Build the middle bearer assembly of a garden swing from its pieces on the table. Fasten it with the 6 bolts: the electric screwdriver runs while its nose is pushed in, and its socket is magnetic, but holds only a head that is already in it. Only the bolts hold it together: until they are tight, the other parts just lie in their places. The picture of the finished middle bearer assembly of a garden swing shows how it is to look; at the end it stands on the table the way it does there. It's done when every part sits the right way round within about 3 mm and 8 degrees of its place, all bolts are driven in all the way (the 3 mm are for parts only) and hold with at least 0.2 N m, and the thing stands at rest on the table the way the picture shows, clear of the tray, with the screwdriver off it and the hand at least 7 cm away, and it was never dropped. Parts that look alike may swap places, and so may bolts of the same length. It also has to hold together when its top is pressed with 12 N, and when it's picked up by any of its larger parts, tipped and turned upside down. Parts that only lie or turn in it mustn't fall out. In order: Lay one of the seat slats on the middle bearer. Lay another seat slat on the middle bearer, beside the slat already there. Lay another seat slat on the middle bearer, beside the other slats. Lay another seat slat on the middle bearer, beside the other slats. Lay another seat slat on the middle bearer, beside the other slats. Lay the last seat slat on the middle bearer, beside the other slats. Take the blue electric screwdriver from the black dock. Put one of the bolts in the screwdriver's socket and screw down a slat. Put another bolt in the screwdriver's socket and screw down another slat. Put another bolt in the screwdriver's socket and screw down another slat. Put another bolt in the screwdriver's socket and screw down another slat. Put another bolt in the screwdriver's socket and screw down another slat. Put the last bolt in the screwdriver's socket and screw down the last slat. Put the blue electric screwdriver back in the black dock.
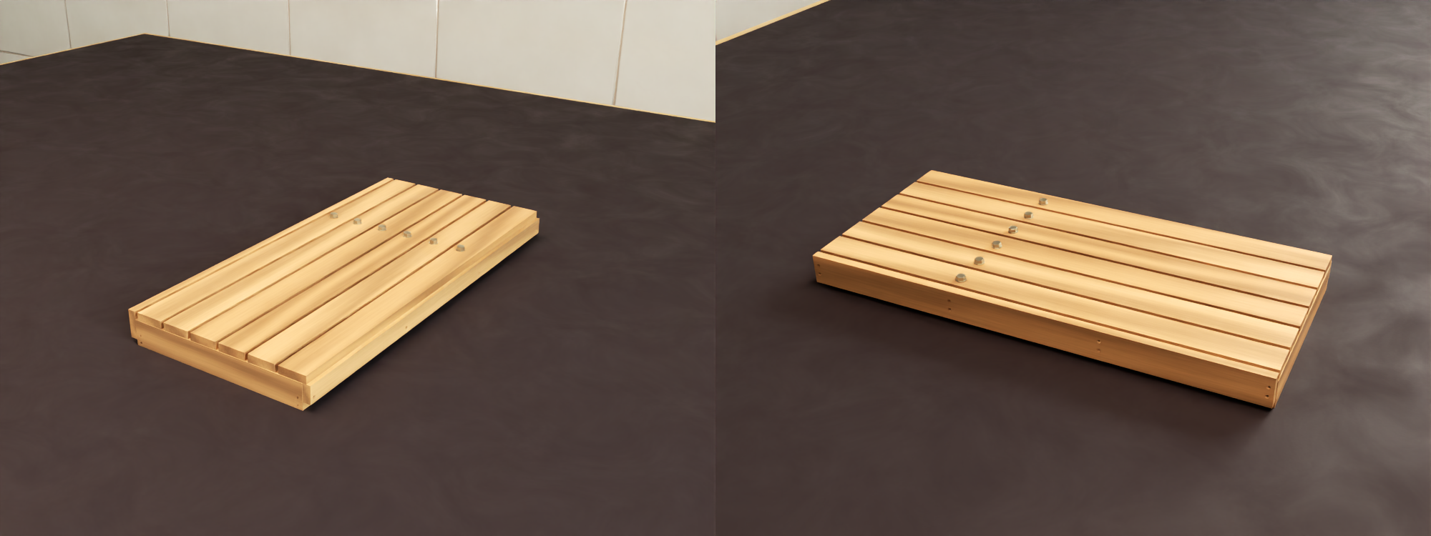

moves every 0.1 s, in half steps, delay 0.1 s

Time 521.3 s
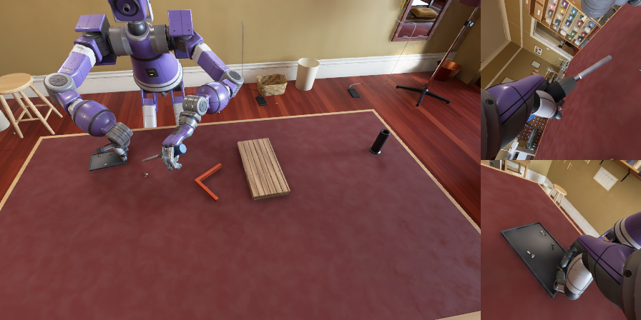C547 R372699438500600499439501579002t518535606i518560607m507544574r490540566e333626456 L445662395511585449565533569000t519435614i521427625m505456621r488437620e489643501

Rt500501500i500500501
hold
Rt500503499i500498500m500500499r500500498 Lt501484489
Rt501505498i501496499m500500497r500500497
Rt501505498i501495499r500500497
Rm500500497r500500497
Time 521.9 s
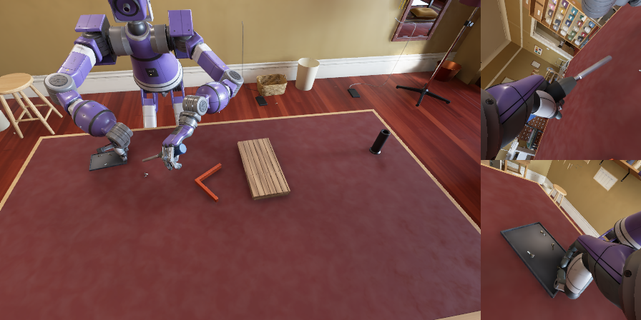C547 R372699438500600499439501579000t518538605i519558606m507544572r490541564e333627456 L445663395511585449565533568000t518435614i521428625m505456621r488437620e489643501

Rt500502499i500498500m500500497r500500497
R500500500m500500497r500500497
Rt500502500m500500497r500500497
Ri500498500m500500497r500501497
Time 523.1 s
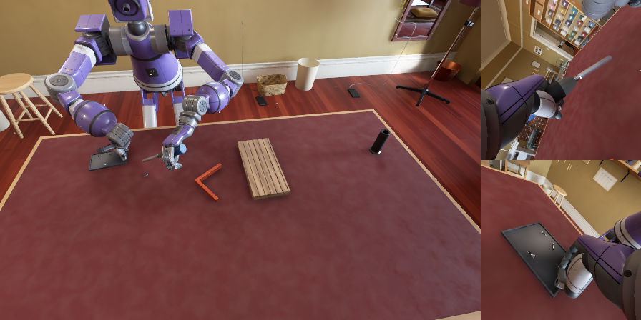C547 R372699438499600499439500579000t518539605i519555606m507543570r490541562e334627456 L445662395511585449565533568000t518435614i521428625m505456621r488437620e489643501

hold
Rt500499501m500500501r500500501
Rt500501501
R500506500t500504500i500499501
R498504500t500506499i500497500m500500498r500500498
Rt501506498i501496499m500500497r500500497
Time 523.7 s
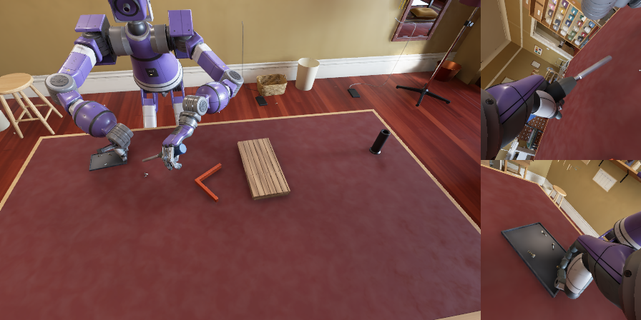C547 R372699438499600500439500579000t518539605i519555606m506543572r490540564e334627456 L445663395511585449565533568000t518435614i521428625m505456621r488437620e489643501

Rm500500497 Lt501485489
Rm500500497r500500497
Rm500500497
R498502500t500503499i500498500m500500497r500501497 Lt501485490
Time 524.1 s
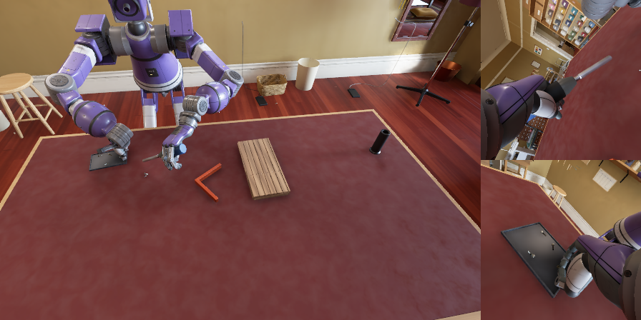C547 R372699438499600500439500579000t518541605i520554606m506543569r490541561e333627456 L445662395511585449565533568000t519435614i521427625m505456621r488437620e489643501

R500500500t500502499m500501498
R500496500r500501499
R498492500t500503498m500501500
R498488500m500500501r500500501
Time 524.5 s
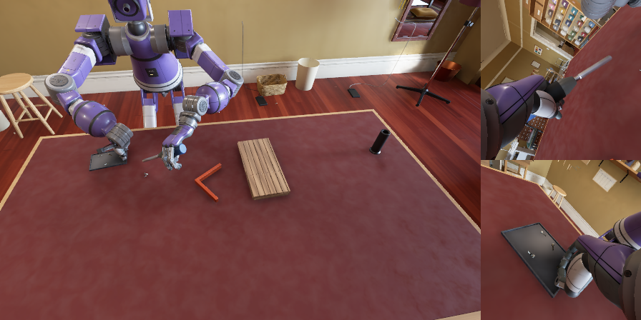C547 R372698438499600500439500579000t518541606i519554607m506544566r490542558e333627456 L445663395511585449565533569000t518435614i521428625m505456621r488437620e489643501

R500484502i500497499 Li500506499
R500480502t500504498i500497498
R500476498i501496498m500500499r500501499
R502482498t501505498m500501498r500501498
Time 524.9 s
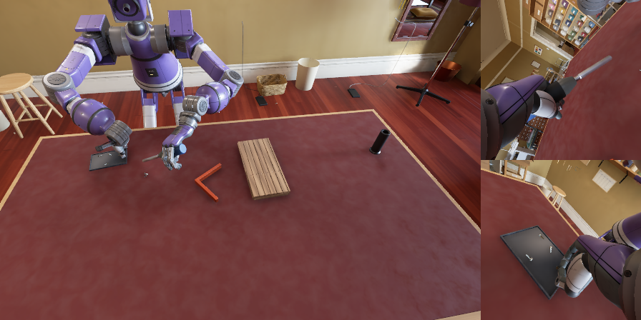C547 R372695438499600500439500579000t518541605i519554607m506544566r490542559e332625456 L445663395511585449565533568000t518435614i521428625m505456621r488437620e489643501

Ri501495497r500501498
Rm500501498
Rr500500499
Li500505500
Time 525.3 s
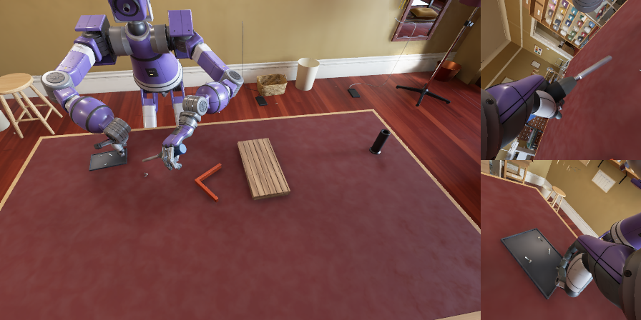C547 R372693438499600500439500579000t518541606i519554607m506545564r490543557e332624456 L445663395511585449565533569000t518435614i521428625m505456621r488437620e489643501

Rm500500499
R500494500500504500500
R500486498500510500500r500501499
R502486496500520500500
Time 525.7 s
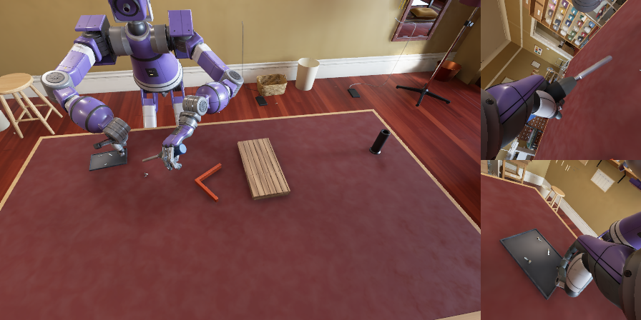C547 R372692437499600500441500581000t518541606i519554607m506545563r490543556e332624456 L445663395511585449565533569000t518435614i522427625m505456621r488437620e489643501

R506492496500530500500 Lt502485489
R508496495500534500500
R506496496500536500500e494498500
R504498496500538500500 Lt501486490
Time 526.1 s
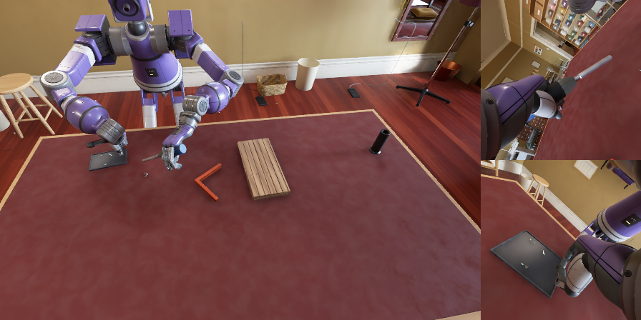C547 R373690436499600500460500592000t518541606i519554607m506545563r490544555e331624456 L445663395511585449565533569000t519435614i522427625m505456621r488437620e489643501

R506498494500538500500
R506498494500536500500
R506496494498538500500
R506496496500536498500
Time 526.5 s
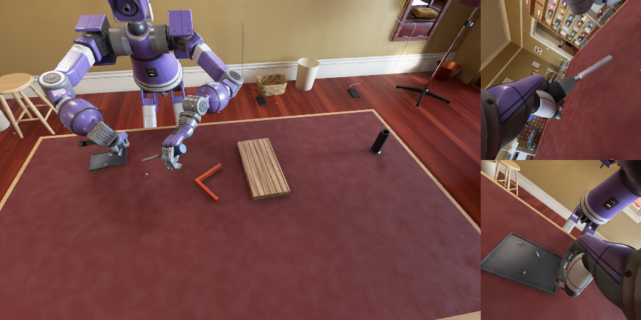C547 R374690435499600500488500599000t518541606i519554607m506545563r490544555e329625456 L445663395511585449565533569000t519435614i522427625m505456621r488437620e489643501

R506498496500536498500
R506498494500538500500e482496503
R506496494500536500500 Lm500503498
R506496494500536500500
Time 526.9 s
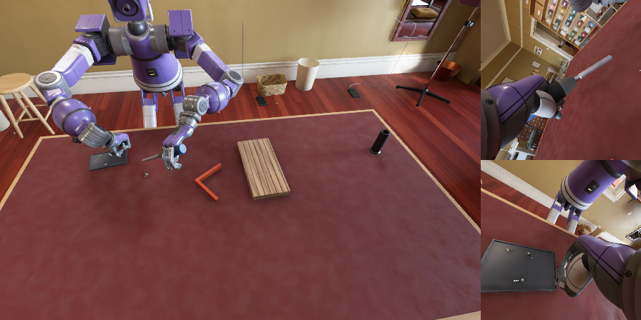C547 R376689434499600500517500599000t518541606i519554607m506545563r490544555e326625457 L445662395511585449565533568000t519435614i522427625m505456621r488437620e489643501

R504498496500536500500 Lt501486491
R504498494500538500500i501494496
R506498494500536498500
R506500496500536498500 Lt501485489m500502499
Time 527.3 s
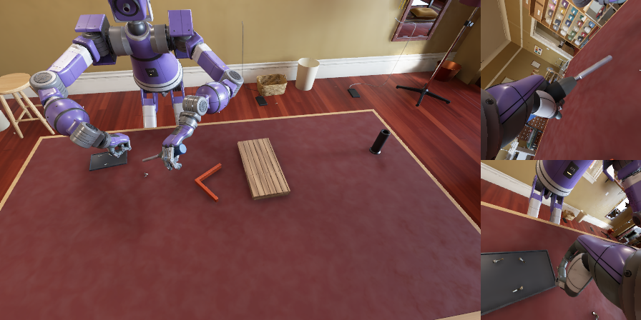C547 R377688432499600500544500590000t518541606i519554607m506545563r490544555e321625458 L445663395511585449565533568000t519435615i522427625m505456620r488437620e489643501

R508498495500538500500e472494506
R508496495500536500500 Lt501485490
R506496494500536500500 Lt501486491
R504496494500536498500
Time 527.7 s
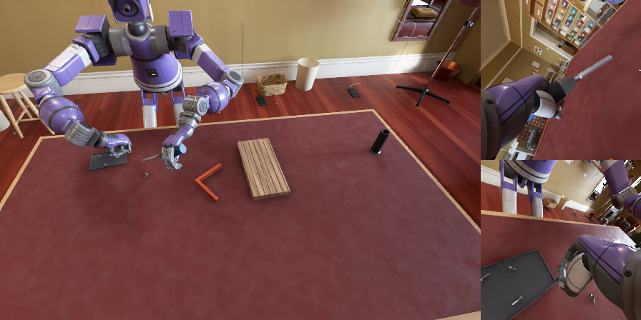C547 R379688431499600501567500574000t518541606i519554607m506545563r490544555e315625460 L445663395511585449565533569000t519435614i522427625m505456621r488437620e489643501

R504498494500538498500 Lt501485490
R506498496500536500500
R508498495500536500500t500504498
R506498494498538500500e475488510
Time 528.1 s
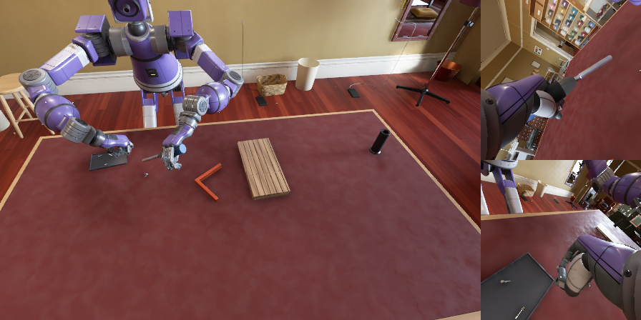C547 R380687430499600501585500552000t518541606i519554607m506545563r490544555e309625462 L445663395511585449565533568000t519435614i522427625m505456621r488437620e489643501

R506498496500538500500
R506496496500536498500
R504496494500536498500
R504496494500536500500
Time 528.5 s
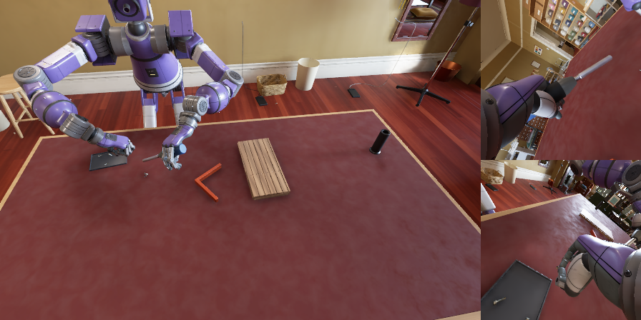C547 R381687429500600501597500526000t518541606i519554607m506545563r490544555e304623464 L445663395511585449565533568000t519435614i522427625m505456621r488437620e489643501

R506498496500536500500
R508498495498536500500
R506498494500538500500e488480505
R506498494500538500500 Li500506499
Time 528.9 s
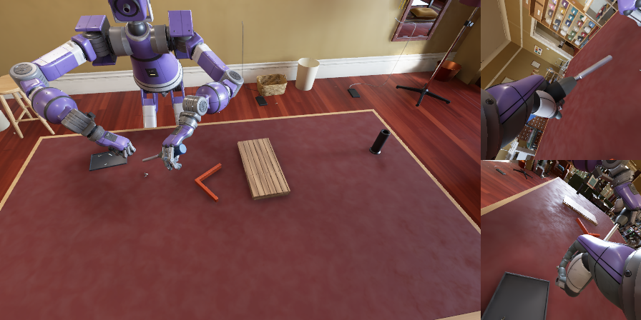C547 R382686427500600501600500497000t518541606i519554607m506545563r490544555e300621466 L445663395511585449565533568000t519435614i522427625m505456621r488437620e489643501

R506498496500536500500 Lm499502500
R506498496500536500500
R506496496500536500500
R508496495500538500500 Lm501501499
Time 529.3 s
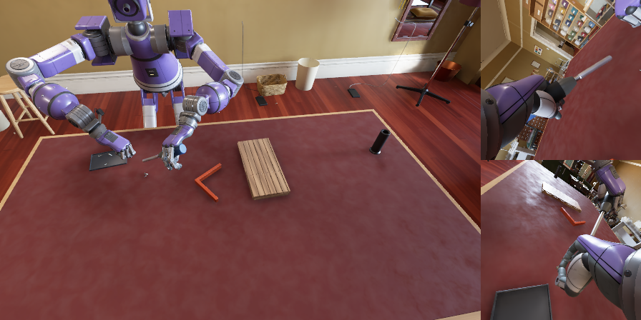C547 R384686426500600501595500470000t518541606i519554607m506545563r490544555e299617466 L445663395511585449565533569000t518435615i522428625m504456621r488437620e489643501

R508496493498538500500
R506498494500538500500e504488498 Lt502485489
R506498496500538498500 Lm500503499
R506498496500536500500t500504499 Lt502485490
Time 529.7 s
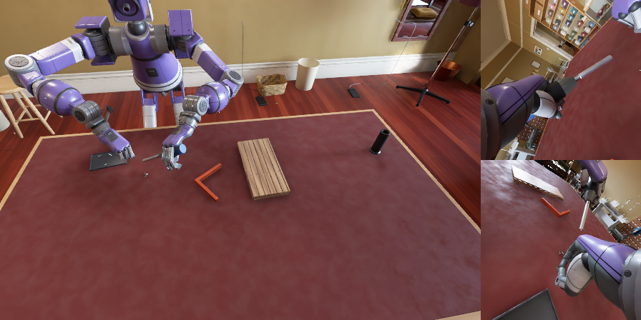C547 R385685424500600501583500444000t518541606i519554607m506545563r490544555e299614466 L445662395511585449565533568000t519435614i522428625m505455621r488437620e489642501

R506498496500536500500 Lm500504498
R508498493500538500500
R508498493500538500500
R506498494500538500500t501506497i501496499 Lm500503499
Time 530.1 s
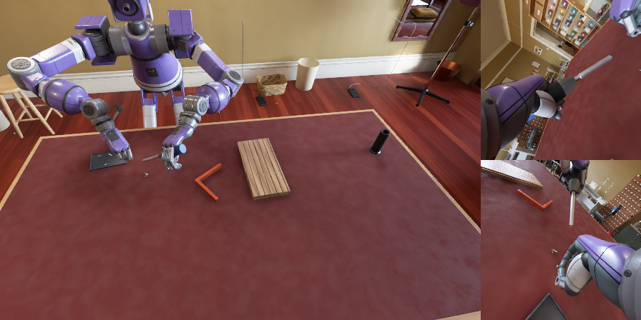C547 R387685423500600501564500423000t518541606i519553606m506545563r490544555e301616465 L445663395511585449565533569000t519435615i522428625m505456621r488437620e489642501

R504498494500536500500e519502489
R500500500500498500500
Rt500506497i500495498
hold
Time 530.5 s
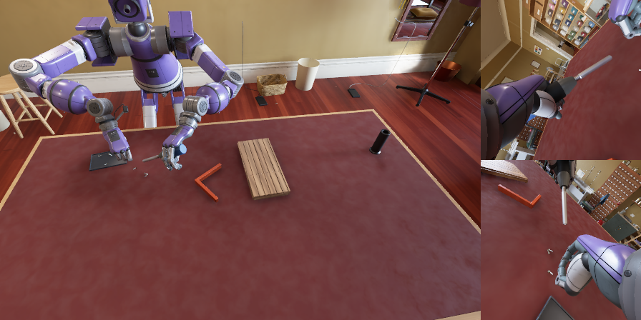C547 R387685422501600501555500416000t518543606i520552607m506545563r490544555e303617464 L446663395511586449565533569000t519435615i522428625m505455621r488437620e489643501

hold
Rt501506496i501495497
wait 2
Rt501503497i501497498m500500502r500499502
Rt500497499i500503500m500497504r500497506
Rt500493500i499507500m500499509r500499507 Lt502485489
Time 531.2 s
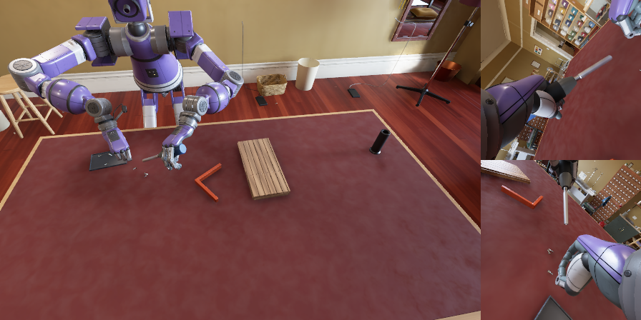C547 R387685423501600501555500417000t518542606i519552607m506545563r490543556e303617464 L445663395511585449565533569000t519435615i522428625m505455621r488437620e489643501

Rt500493501i499507501m500500506r500498508 Lm500503498
Rm500500503r500499505
Rm500500502 Lt501486490
Rt500499500m500500502
